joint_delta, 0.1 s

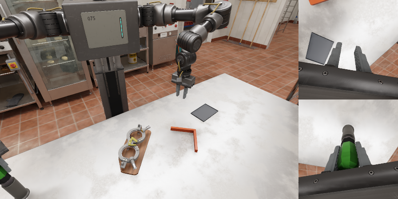R joints 99 44 -125 70 -64 16 -99, 583 -477 153, 1 0 -100, 59 -81 0, 33. L joints 97 45 -114 122 -71 -6 -74, 427 299 153, 0 0 -100, -86 -50 0, 30. Torso joints 769. Base. Camera 1018 -119 642, -75 29 -59, 38 93 -2

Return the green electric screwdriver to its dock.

R500500500500499499502468 B500500500
